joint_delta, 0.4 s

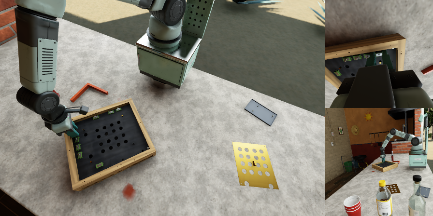R joints 24 60 13 87 -20 35 37, 527 -174 62, 0 0 -100, -61 -79 0, 22. Camera 604 231 644, -51 -19 -84, -44 89 6

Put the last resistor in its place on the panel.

R498506498498500496501494
